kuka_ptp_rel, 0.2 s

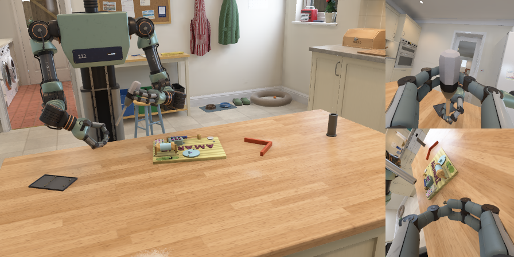R joints 16 -3 85 53 -96 58, 502 -26 113, -1 82 -57, 65 -43 -63, 0, tips 0 -5 129, 12 4 130, -12 3 130. L joints -1 12 99 119 -64 11, 500 97 294, 36 -88 32, -93 -32 18, 27, tips 0 22 144, 12 -23 146, -12 -22 146. Torso joints 731. Base. Camera 1845 -94 617, -89 29 -34, 32 95 -4

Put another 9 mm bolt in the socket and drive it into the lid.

L: PTP_REL {A1 -5.14, A2 -3.14, A3 4.55, A4 -3.12, A5 7.14, A6 0.00}
L: GRIP(12.5)
